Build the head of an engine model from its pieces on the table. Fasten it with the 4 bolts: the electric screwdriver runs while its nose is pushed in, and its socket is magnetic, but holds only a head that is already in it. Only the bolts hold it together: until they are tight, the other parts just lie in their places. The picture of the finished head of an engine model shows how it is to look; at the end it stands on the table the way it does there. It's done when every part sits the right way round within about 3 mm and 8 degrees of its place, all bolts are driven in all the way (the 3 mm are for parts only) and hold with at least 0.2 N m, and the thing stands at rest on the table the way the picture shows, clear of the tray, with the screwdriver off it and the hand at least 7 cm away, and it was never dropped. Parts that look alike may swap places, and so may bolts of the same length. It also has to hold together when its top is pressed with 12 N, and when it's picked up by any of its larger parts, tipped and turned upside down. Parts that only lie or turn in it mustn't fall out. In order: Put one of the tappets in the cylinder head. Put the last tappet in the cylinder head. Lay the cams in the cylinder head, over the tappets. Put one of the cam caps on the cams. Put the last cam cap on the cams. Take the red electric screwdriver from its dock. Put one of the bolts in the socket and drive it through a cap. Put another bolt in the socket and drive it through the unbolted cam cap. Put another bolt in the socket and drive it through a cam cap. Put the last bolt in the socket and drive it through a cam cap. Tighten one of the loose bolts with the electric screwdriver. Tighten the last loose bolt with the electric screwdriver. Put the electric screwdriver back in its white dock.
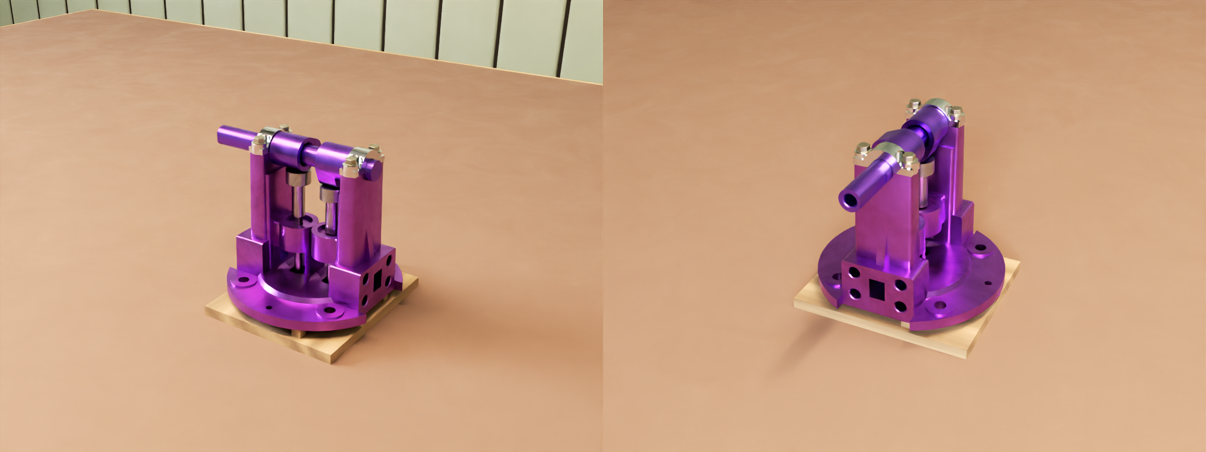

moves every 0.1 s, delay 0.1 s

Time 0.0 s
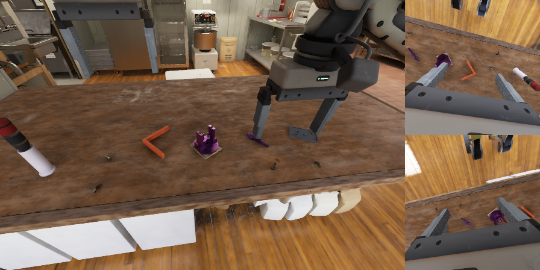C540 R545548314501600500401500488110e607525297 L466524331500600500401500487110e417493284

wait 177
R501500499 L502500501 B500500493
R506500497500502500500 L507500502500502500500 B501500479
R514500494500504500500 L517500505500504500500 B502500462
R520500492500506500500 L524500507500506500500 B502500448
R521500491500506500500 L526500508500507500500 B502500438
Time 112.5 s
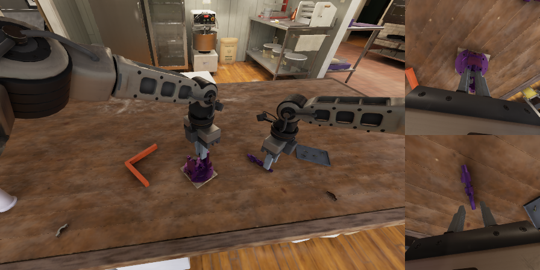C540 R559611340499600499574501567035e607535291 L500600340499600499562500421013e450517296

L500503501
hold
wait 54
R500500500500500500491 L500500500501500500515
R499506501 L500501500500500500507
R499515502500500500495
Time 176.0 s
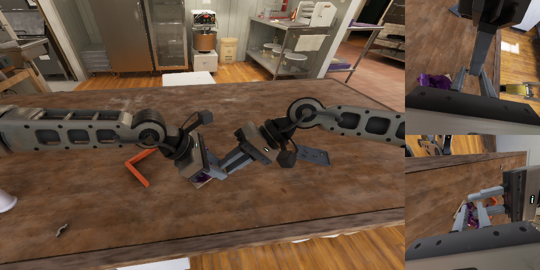C540 R515585316430571491429430492022e614542283 L513589316570571510514500401031e408535288

R511489500 L485506507494495510500
R509491501 L482503513490491516500
R506493501 L479500518488487521500
R505496500 L478499519488484524500
R504498500 L478499519489483524500
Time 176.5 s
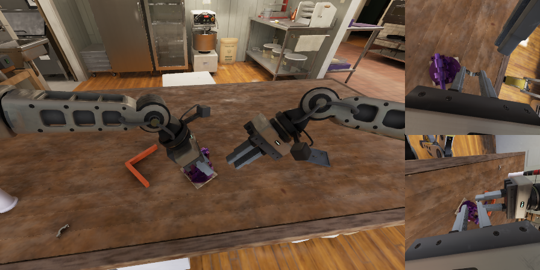C540 R519581317430571491429430491022e617539281 L504591323547588507531491405031e412528290

L478498519490483525500
L479498519492483524500
L482498518495485521500
L486500514497489516500
L492505507499494509500
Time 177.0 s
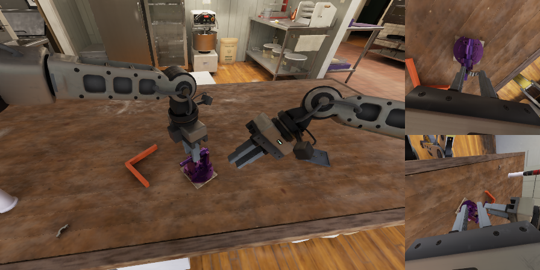C540 R520580317430571491429430491022e618539280 L493590332506600501561497421031e428518295

L496509503500498504500
L498508501
L500505501
hold
hold
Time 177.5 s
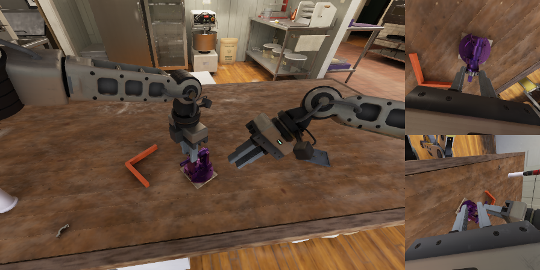C540 R520580317430571491429430491022e618539280 L491593334500600500563500423031e432519296

hold
L500500500
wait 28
L500501500
L500503500
L500505501
L500505501
L501504501
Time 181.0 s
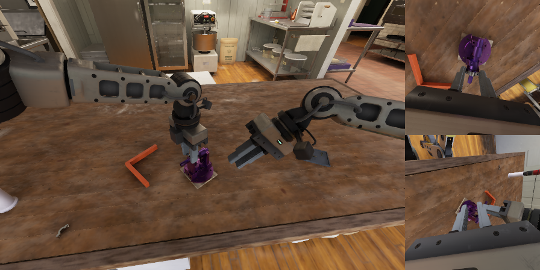C540 R520580317430571491429430491022e618539280 L492594334501600500563500423031e432520296

L501503500
L500502500
L500502499
L500503499
hold
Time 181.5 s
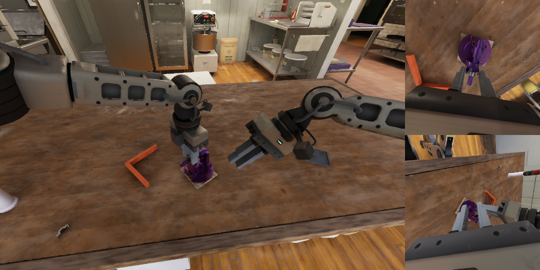C540 R520580317430571491429430491022e618539280 L492596334501600500563500423031e433521296

hold
hold
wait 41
L500500500500500500514
L500500500500500500510
hold
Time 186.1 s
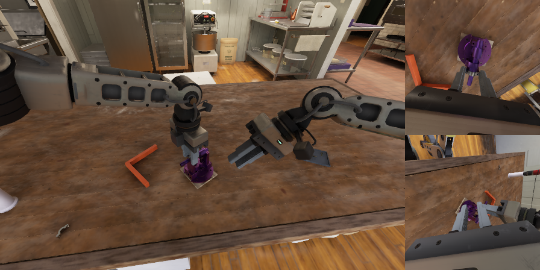C540 R520580317430571491429430491022e618539280 L492596334501600500563500423036e433521296

hold
L500496500
L500488500
L495484497500498500500
L482490490500496500503e481487492
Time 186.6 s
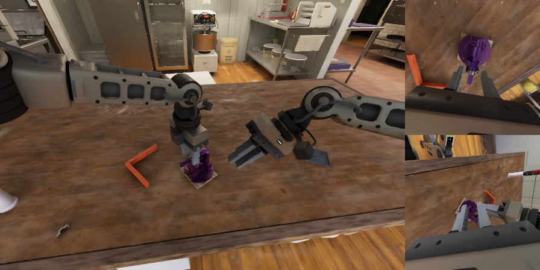C540 R520580317430571491429430491022e618539280 L492594334501600500563500423041e433520296

Re500499500 L468498485500494500500
L457504481499491500495
L453507478499490500500
L451511476499490500500
L452510475500491500500
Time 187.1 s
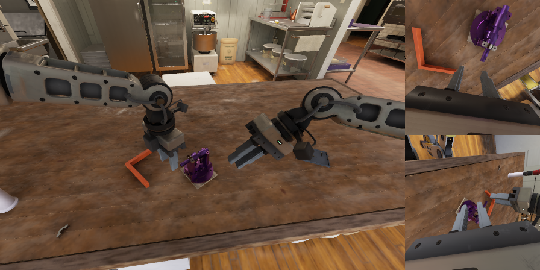C540 R520581317430571491429430491022e618539280 L474593325500600500573500431039e416515290

L453509474500491501500
L455509474500490501500
L455510475499490500503
L454510476499490500497
L454510477499490501500e465514460
